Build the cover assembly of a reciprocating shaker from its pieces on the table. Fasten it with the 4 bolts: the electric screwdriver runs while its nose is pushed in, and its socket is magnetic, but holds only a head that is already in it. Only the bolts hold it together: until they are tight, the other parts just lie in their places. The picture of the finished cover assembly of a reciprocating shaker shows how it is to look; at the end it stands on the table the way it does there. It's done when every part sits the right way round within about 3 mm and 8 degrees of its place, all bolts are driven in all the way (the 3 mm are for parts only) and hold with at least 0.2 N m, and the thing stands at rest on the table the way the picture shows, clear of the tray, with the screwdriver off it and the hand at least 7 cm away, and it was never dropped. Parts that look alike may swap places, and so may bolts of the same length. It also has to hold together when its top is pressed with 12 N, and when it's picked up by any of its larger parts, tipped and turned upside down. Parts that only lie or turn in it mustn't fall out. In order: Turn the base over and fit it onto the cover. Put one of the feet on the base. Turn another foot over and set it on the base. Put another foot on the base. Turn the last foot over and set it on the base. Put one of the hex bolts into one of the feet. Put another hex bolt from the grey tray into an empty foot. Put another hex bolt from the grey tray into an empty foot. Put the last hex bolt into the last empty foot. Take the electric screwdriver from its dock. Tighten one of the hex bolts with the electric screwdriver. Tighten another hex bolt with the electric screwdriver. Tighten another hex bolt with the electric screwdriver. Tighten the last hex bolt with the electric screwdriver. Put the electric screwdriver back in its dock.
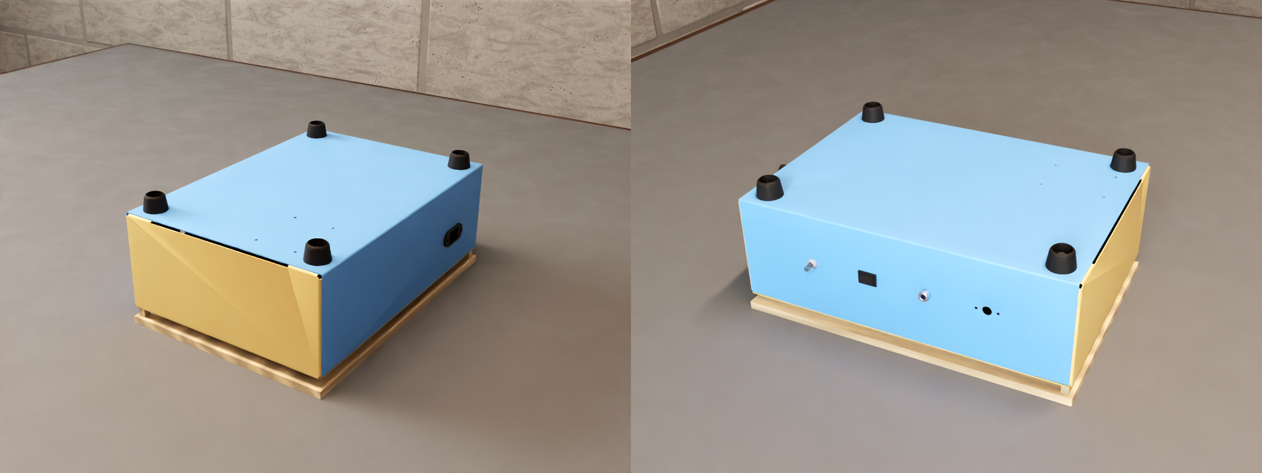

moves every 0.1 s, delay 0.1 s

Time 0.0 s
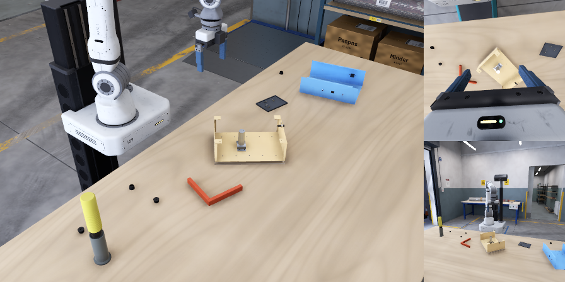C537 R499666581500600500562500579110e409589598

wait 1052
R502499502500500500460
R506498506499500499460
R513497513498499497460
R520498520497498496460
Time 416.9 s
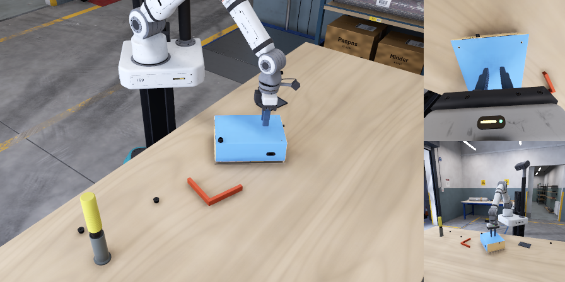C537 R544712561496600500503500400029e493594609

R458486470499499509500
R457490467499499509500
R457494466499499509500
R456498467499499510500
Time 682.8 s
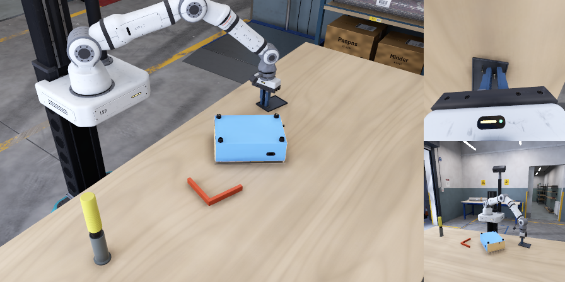C537 R554742639500600500423500563012e481629622

R500501500500500500489
hold
hold
hold
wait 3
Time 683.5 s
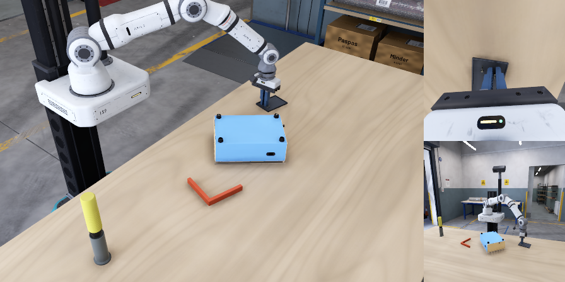C537 R554742639500600500423500563006e481629622

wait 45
R500500500
R500498500
R500494499
R499488496498498500500
R497483493495496500500
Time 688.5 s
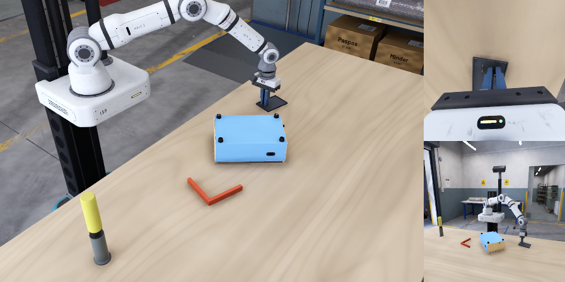C537 R554741639500600500423500563006e481628622

R494479488492493499500
R491477482489491499500
R488477475487490499500
R486478472486489499500
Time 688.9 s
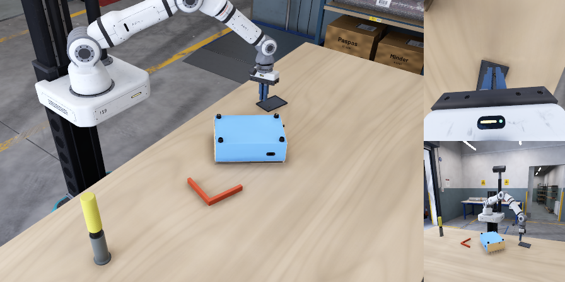C537 R551732633502599488416508554006e478621622

R485480470485488499500
R485481469485488499500
R485483469485488499500
R485484469485488499500
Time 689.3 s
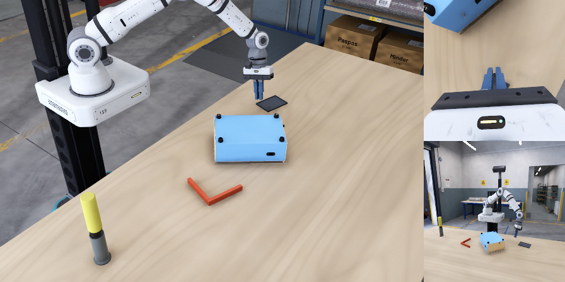C537 R546724621508595469409519537006e473610622

R484486469485488499500
R485487470486488499500
R485487470486488499500
R485486469485488499500
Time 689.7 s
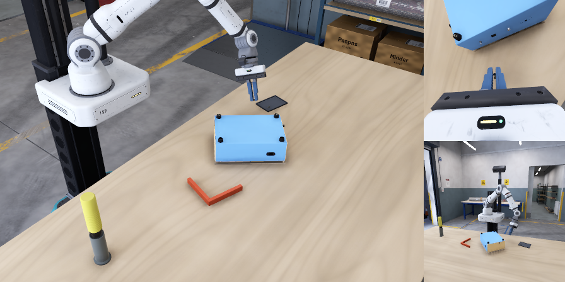C537 R539719608516587452405526515006e468602620

R485487467485488499500
R485488466485488499500
R484489467486489499500
R484488469486489499500
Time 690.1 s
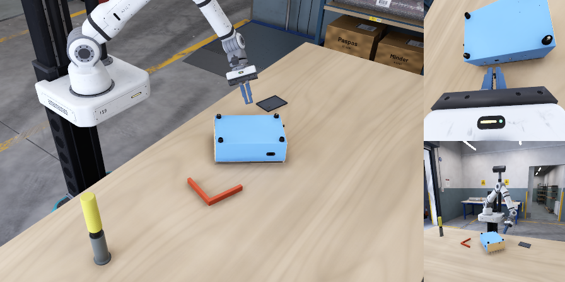C537 R533713594527575439404529493006e464595618

R484489470485488499500
R485490469485488499500
R484490469485488499500
R483490469486488499500
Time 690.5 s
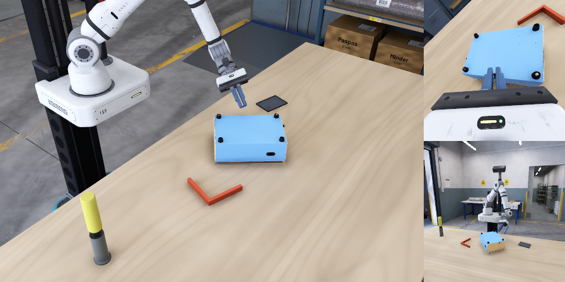C537 R527709582539561431408526471006e461591615

R482491468486488499500
R482492467485488499500
R482493467485488499500
R483494468485488499500
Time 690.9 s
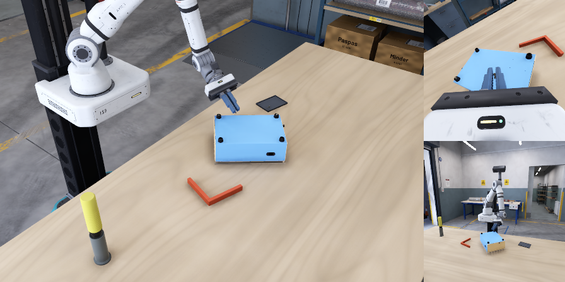C537 R520705569552546428415520451006e461590609

R484495467486488498500
R485496467486487498500
R484498468486487499500
R484501470486488499500
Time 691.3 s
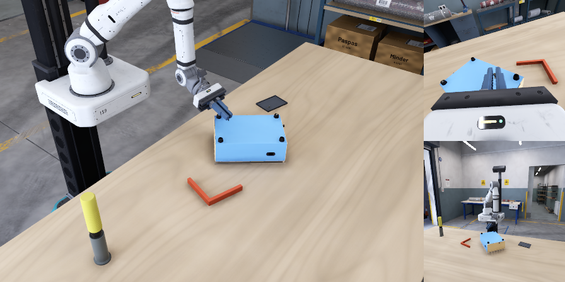C537 R513703555566530431426510434006e464592598

R487506475487490499500
R489511480490491498500
R492515487493493499500
R494516492495496499500
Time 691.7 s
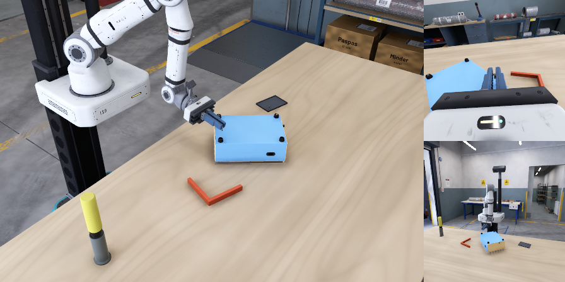C537 R508707546575519437436499423006e469601583

R497514496
R499510498
R500506499
R500503500
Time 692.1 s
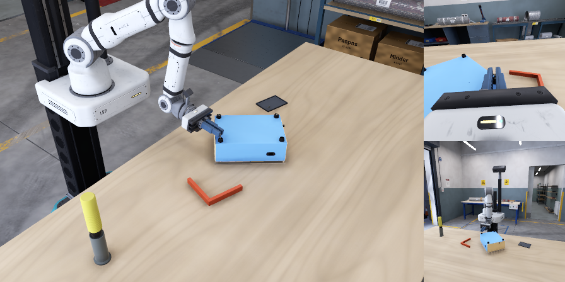C537 R507712544577516438438497422006e473610578

R500502500
hold
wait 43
R500501500
R501502499
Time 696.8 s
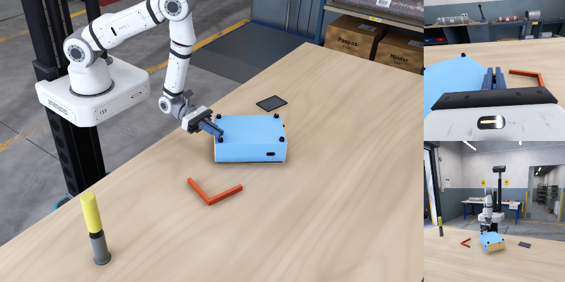C537 R507712544577516438438497422006e473611577

R501503499
R500504500
hold
hold
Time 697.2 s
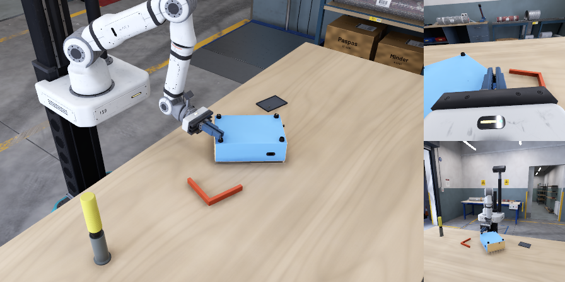C537 R507714544577516438438497422006e474612577

hold
R500500500
hold
hold
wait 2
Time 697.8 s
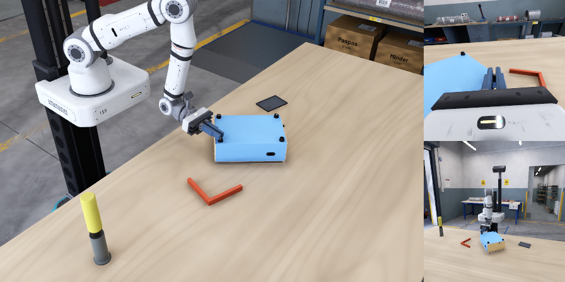C537 R507714544577516438438497422006e474612577

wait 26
R499500500
hold
hold
R499499500
hold
hold
hold
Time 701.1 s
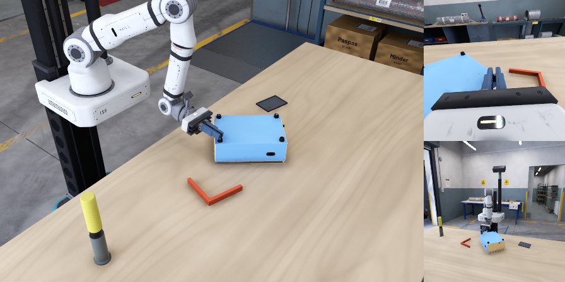C537 R507714544577516438438497422006e474612577

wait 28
R500500500500500500514
R500500500500500500505
hold
hold
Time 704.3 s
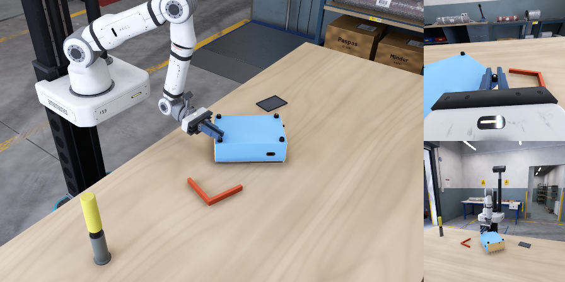C537 R507714544577516438438497422017e474612577

hold
hold
hold
hold
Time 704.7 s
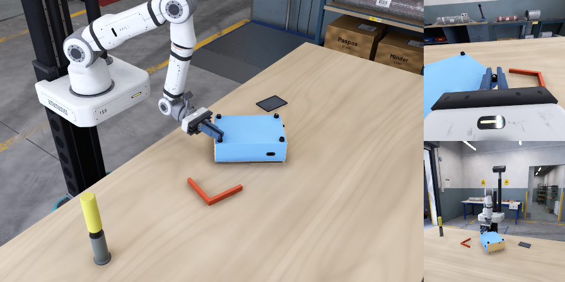C537 R507714544577516438438497422011e474612577

hold
hold
hold
hold
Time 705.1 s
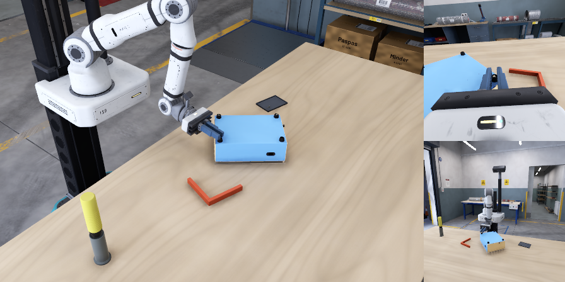C537 R507714544577516438438497422011e474612577

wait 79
R500498500
R500495499
R500489500501501499500
R500484500503503497500
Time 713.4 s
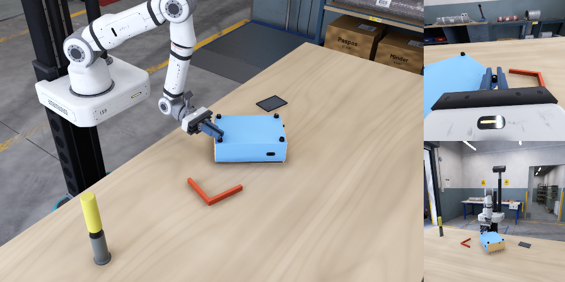C537 R507714544577516438438497422011e473611577

R501480503505505494500
R503477505506507491500
R505477509508508489500
R507479511509509487500
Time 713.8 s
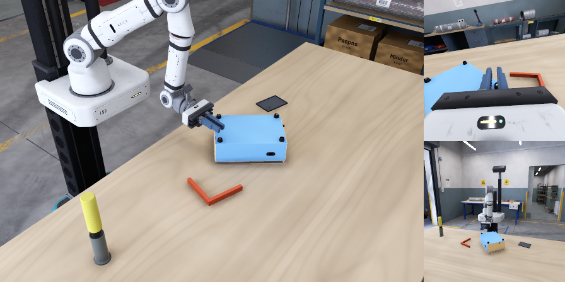C537 R507707544575515435434505425011e470604582

R507482513510509486500
R508485515511508486500
R508488517511508486500
R510490518510508486500
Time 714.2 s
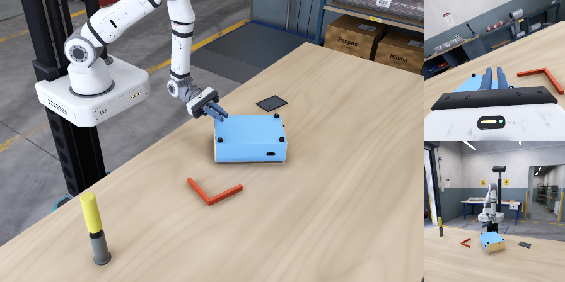C537 R510698550568511428428530437011e468599593

R511493518510507486500
R511496518511507486500
R510497518511507486500
R510498518511507485500
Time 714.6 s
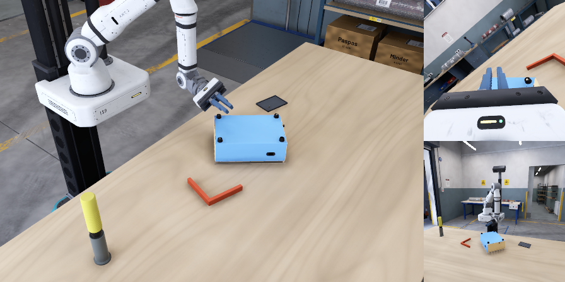C537 R514695557562509422431553451011e467597602

R510499517511507485500
R509501517511508486500
R509501517511508486500
R509502517511507486500
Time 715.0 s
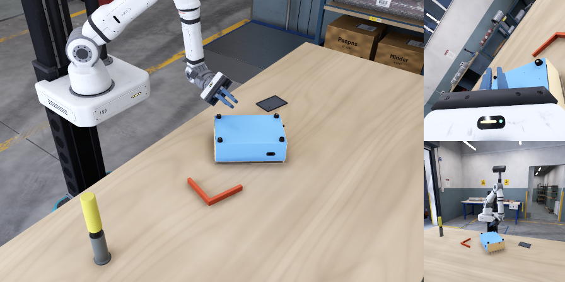C537 R518695564556509418440573468011e467598610

R509502516511507486500
R508501516511508487500
R508501516511508487500
R508502516511508486500
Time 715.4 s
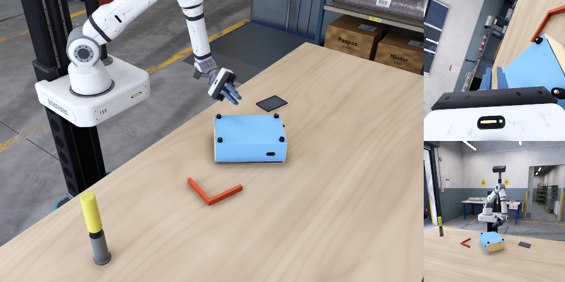C537 R522696571549512414453587486011e467599616

R508503515511508486500
R509503515511508486500
R509503515511508487500
R508504515511508487500
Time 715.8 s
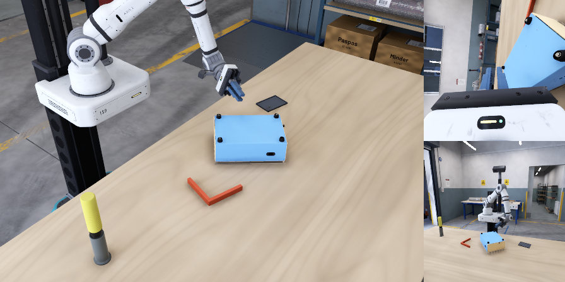C537 R525696577542517411469595503011e467600621

R508504515511508487500
R508505514511508486500
R508505514511509487500
R507505513511509487500
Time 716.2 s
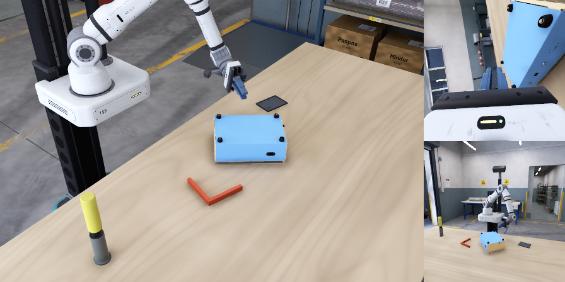C537 R529698584535524410492597523011e467601624

R508504513511509487500
R508504514511509487500
R508504515511510487500
R508504515511510488500
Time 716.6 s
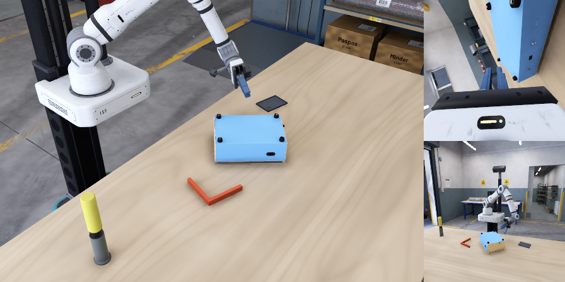C537 R532700589529532410513592537011e467603626

R508505514511509488500
R508505514511509488500
R508505514511510488500
R508505515512511488500
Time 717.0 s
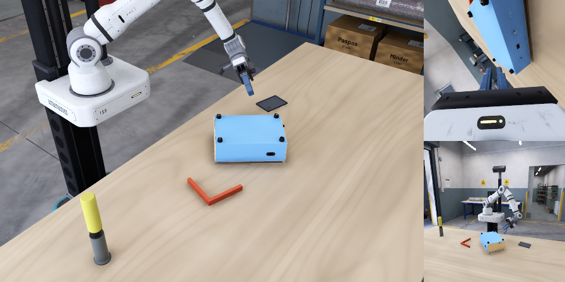C537 R535702595523542412535581548011e468604628

R508506515512511488500
R507506514511511488500
R507506514511511489500
R507506514511511489500
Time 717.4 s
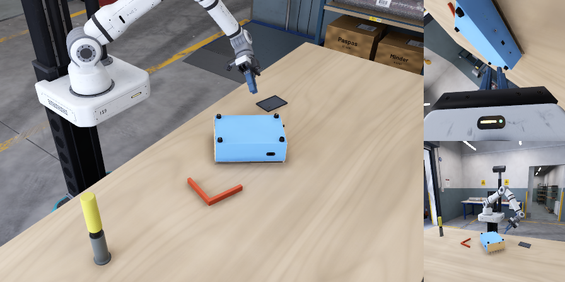C537 R538704601518551416553567552011e468606629

R507506514511511489500
R507506514511512489500
R508505514511512490500
R508505514511512490500
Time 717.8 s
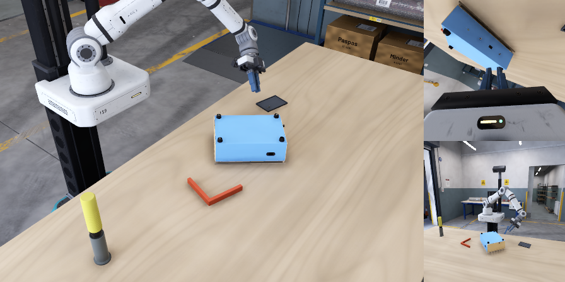C537 R541707607513563423573547550011e469607629

R508506514511513490500
R508507513511513490500
R508508513511513491500
R509507512511513491500
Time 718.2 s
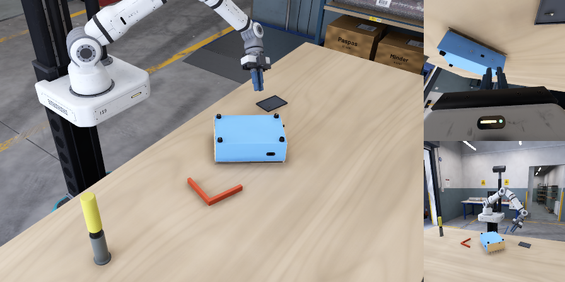C537 R545710613510572431586528542011e470609629

R509507512510514491500
R509508511510514492500
R508509512511514492500
R508507512511514492500
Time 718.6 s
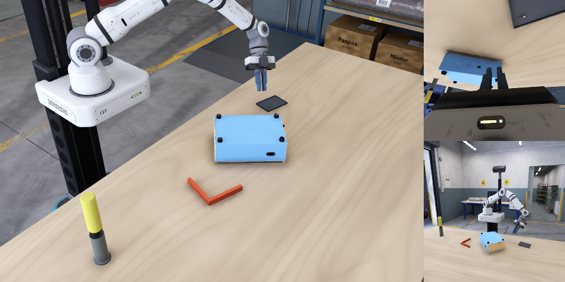C537 R548713618507581441596512527011e472612628

R508507513511514493500
R508508513510514493500
R508509512510515493500
R507508511510515494500
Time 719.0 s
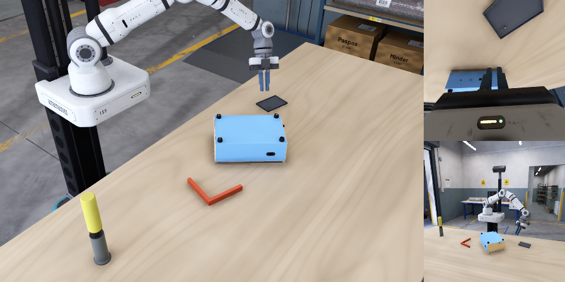C537 R552716623505588453600499507011e474615627

R507509510511515495500
R507510510510516495500
R507511510510516495500
R508511510510516495500
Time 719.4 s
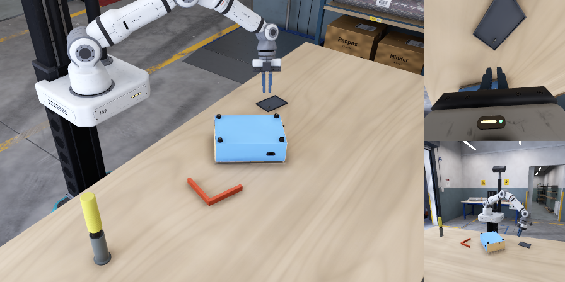C537 R555720627503594465598491484011e476618626

R507511509510516496500
R506511509510516497500
R506511509510517497500
R506512508509517497500
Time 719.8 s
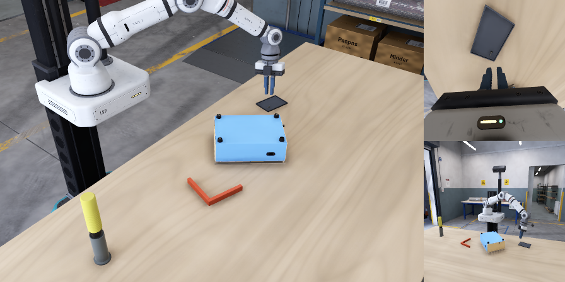C537 R558725631502597478591489461011e478622624

R505514506509517498500
R504514505509517499500
R502515503508516499500
R502516503507515500500
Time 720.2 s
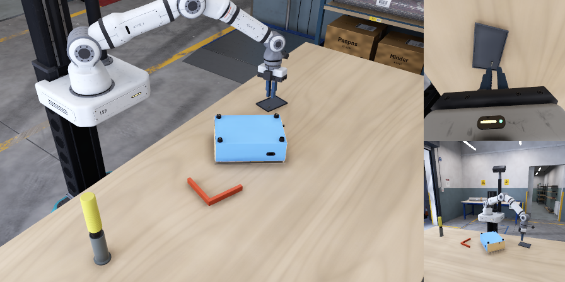C537 R560730634501599489580493441011e480626621

R502515503506513500500
R502515501505510500500
R501512500503506500500
R500508500502503500500
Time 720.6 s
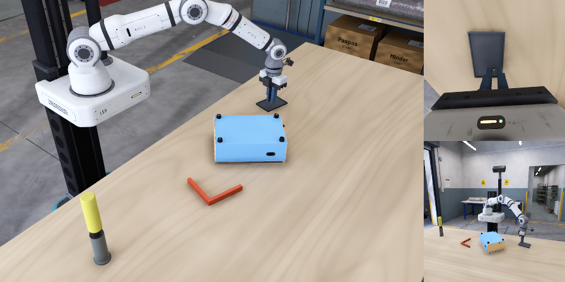C537 R561737635500600499566499425011e482631620

R500505501
hold
hold
hold
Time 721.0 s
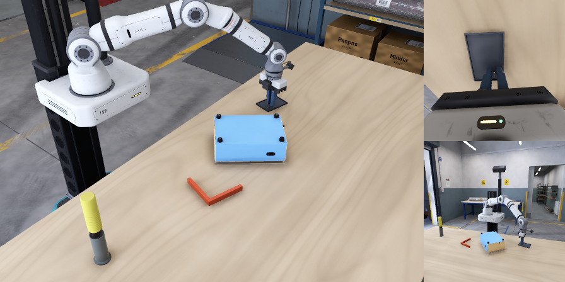C537 R561739635499600501564501423011e483632619

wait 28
R499500500
R499502500
R500504500
R500506501
R500507501
